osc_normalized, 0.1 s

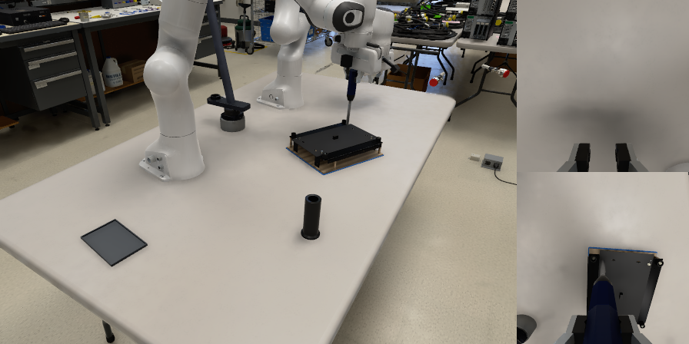R 425 141 994, 0 0 -100, 92 -40 0, 29. L 401 501 891, 0 1 -100, -34 -94 -1, 24. Camera 842 -1113 1375, -47 72 -51, 84 54 -1

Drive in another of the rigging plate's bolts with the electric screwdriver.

[0.000, 0.000, -0.006, 0.000, 0.000, 0.000, 1.00, 0.000, 0.000, 0.000, 0.000, 0.000, 0.000, 0.39]
